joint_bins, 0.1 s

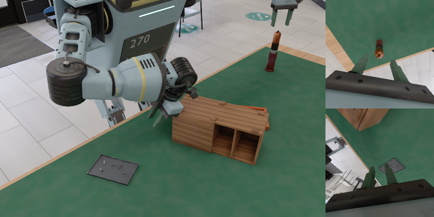R joints 105 42 -93 113 100 -103 -8, 362 -214 159, -39 -19 -90, 91 -20 -35, 28. L joints 118 101 -87 93 90 -99 -43, 313 656 254, 0 0 -100, -57 -82 0, 62. Torso joints 442. Base. Camera 945 -726 752, -59 56 -58, 69 72 -1

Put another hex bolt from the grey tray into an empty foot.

130 131 114 130 122 127 140 65 128 128 128 128 128 128 128 144 128 128 128 128
